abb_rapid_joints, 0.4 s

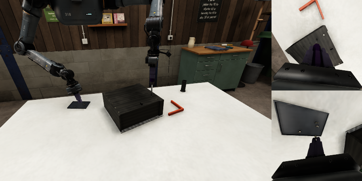R joints -2 34 -57 97 -11 -47 71, 280 -99 61, 27 22 -94, -8 97 21, 2. L joints 93 52 -124 87 -58 3 7, 488 391 279, 0 0 -100, 88 -47 0, 27. Torso joints 640. Base. Camera 1208 74 581, -85 24 -46, 28 96 -2
T_ROB_R: MoveAbsJ [-1.8,33.7,-57.5,97.0,-10.7,-47.1,71.3], vmax, fine, tool0;
T_ROB_R: g_MoveTo 1.9;
T_ROB_L: MoveAbsJ [92.6,51.9,-124.5,87.3,-57.8,3.3,7.4], vmax, fine, tool0;
T_ROB_L: g_MoveTo 27.3;
Set_torso [639.6];
Set_base [0.0,0.0,0.0];

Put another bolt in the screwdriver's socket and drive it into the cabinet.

T_ROB_R: MoveAbsJ [-4.1,30.4,-44.1,95.5,-28.8,-41.3,89.0], vmax, fine, tool0;
T_ROB_R: g_MoveTo 0.0;
T_ROB_L: MoveAbsJ [92.3,52.0,-124.6,87.6,-57.1,2.6,7.5], vmax, fine, tool0;
T_ROB_L: g_MoveTo 0.0;
